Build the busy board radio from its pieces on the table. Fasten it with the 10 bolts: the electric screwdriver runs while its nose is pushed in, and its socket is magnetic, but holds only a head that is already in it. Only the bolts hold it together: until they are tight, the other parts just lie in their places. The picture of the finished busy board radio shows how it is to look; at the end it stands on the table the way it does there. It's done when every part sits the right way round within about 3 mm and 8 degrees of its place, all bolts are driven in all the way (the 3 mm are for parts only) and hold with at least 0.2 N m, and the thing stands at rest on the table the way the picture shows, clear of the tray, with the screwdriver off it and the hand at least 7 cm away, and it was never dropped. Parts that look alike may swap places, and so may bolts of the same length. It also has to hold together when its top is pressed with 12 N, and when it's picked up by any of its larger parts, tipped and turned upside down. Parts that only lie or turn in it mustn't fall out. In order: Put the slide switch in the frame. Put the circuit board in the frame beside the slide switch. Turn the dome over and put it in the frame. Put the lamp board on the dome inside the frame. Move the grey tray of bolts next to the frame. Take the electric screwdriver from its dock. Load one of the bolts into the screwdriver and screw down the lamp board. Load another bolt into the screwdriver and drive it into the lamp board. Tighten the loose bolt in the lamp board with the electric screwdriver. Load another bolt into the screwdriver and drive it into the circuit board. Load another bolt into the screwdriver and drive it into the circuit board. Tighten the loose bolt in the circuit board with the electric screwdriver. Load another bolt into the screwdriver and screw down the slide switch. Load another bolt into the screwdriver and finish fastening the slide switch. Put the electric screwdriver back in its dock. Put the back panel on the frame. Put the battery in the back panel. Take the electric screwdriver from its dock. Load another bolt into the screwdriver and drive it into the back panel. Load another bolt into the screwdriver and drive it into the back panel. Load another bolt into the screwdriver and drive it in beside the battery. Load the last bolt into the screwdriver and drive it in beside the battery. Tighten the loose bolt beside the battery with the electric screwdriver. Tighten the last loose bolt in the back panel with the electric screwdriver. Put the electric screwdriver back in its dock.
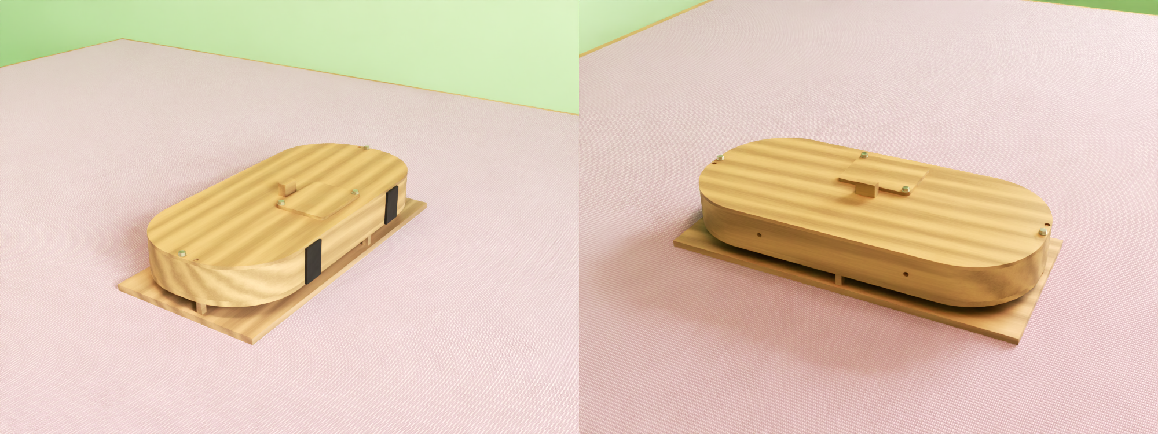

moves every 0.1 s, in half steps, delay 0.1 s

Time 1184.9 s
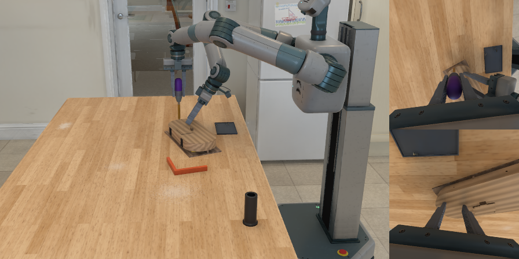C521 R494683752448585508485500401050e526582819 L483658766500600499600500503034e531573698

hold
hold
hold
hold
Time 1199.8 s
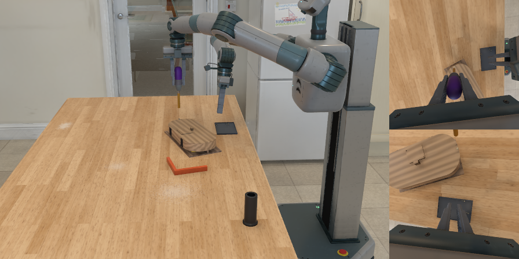C521 R531680770489598485510516598017e540603864 L483644766500600499600500503034e534568698

R543516525487618463500
R542518524490614462496
R536522521491606463500e533530539
R531528518494590467500
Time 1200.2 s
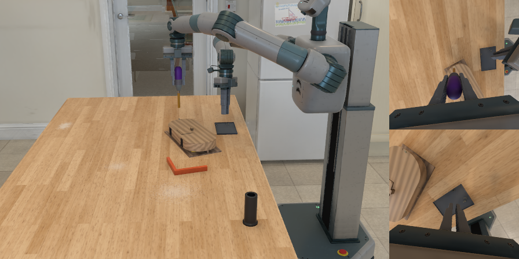C521 R538683774499598480572515568010e546608871 L483644766500600499600500503034e534567699

R525536512497568473500
R520544509498546483500
R513546505500526491500
R508540502
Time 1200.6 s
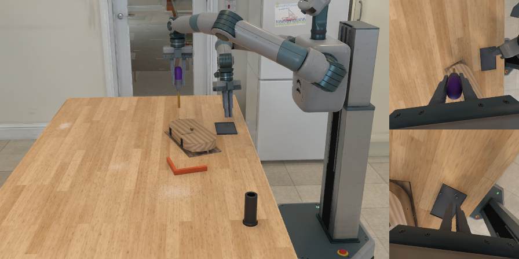C521 R542689777506597476595502531010e550613876 L483644766500600499600500503034e534567698

R504532500501504498500
R501520498
hold
hold
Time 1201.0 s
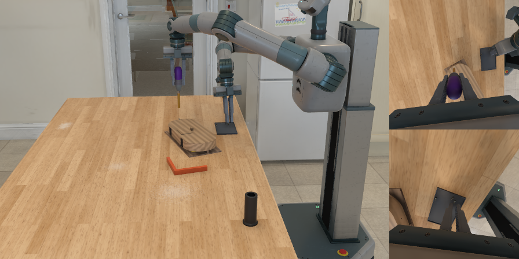C521 R543695777506597476597500525010e550617876 L483644766500600499600500503034e534567698

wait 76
R504500498
R503500495500498500500
R503502495
R502502497
